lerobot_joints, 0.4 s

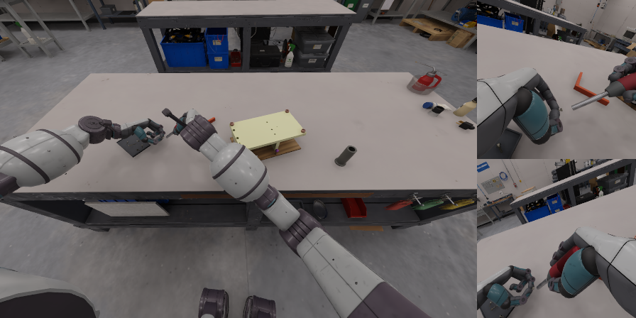R joints 61 -1 -53 104 2 -70 91, 677 328 133, 13 75 -65, 98 -19 -3, 24, tips 21 35 153, 34 79 155, 9 79 154. L joints 44 69 -29 87 124 -41 -7, 690 447 33, -4 -75 -66, -100 3 3, 0, tips 24 -49 133, 28 -64 135, 9 -55 82. Torso joints 417. Base. Head 8 54. Camera 216 10 599, 58 8 -81, 14 -99 0
{"right_j1.pos": 60.5, "right_j2.pos": -0.9, "right_j3.pos": -52.8, "right_j4.pos": 103.6, "right_j5.pos": 2.3, "right_j6.pos": -69.6, "right_j7.pos": 90.9, "right_grip.pos": 20, "right_thumb_x.pos": 21.1, "right_thumb_y.pos": 35.0, "right_thumb_z.pos": 153.1, "right_index_x.pos": 33.5, "right_index_y.pos": 79.0, "right_index_z.pos": 155.1, "right_middle_x.pos": 8.7, "right_middle_y.pos": 79.2, "right_middle_z.pos": 154.2, "left_j1.pos": 44.0, "left_j2.pos": 68.9, "left_j3.pos": -29.4, "left_j4.pos": 87.0, "left_j5.pos": 124.0, "left_j6.pos": -41.3, "left_j7.pos": -7.3, "left_grip.pos": 0, "left_thumb_x.pos": 24.4, "left_thumb_y.pos": -48.8, "left_thumb_z.pos": 132.9, "left_index_x.pos": 27.9, "left_index_y.pos": -64.5, "left_index_z.pos": 135.1, "left_middle_x.pos": 8.8, "left_middle_y.pos": -55.3, "left_middle_z.pos": 82.3, "t1.pos": 417.1, "forward.pos": 0.0, "left.pos": 0.0, "turn_left.pos": 0.0, "pan.pos": 8.0, "tilt.pos": 54.0}

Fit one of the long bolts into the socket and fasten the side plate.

{"right_j1.pos": 60.6, "right_j2.pos": -0.8, "right_j3.pos": -52.8, "right_j4.pos": 103.7, "right_j5.pos": 2.4, "right_j6.pos": -69.8, "right_j7.pos": 90.8, "right_grip.pos": 7, "right_thumb_x.pos": 25.2, "right_thumb_y.pos": 61.2, "right_thumb_z.pos": 145.0, "right_index_x.pos": 31.5, "right_index_y.pos": 63.2, "right_index_z.pos": 150.0, "right_middle_x.pos": 8.2, "right_middle_y.pos": 68.3, "right_middle_z.pos": 149.4, "left_j1.pos": 43.9, "left_j2.pos": 69.0, "left_j3.pos": -29.8, "left_j4.pos": 88.2, "left_j5.pos": 123.3, "left_j6.pos": -40.3, "left_j7.pos": -6.2, "left_grip.pos": 0, "left_thumb_x.pos": 25.4, "left_thumb_y.pos": -54.3, "left_thumb_z.pos": 129.9, "left_index_x.pos": 28.9, "left_index_y.pos": -58.5, "left_index_z.pos": 132.1, "left_middle_x.pos": 8.8, "left_middle_y.pos": -55.3, "left_middle_z.pos": 80.8, "t1.pos": 417.1, "forward.pos": 0.1, "left.pos": 0.0, "turn_left.pos": 0.0, "pan.pos": 7.9, "tilt.pos": 54.0}
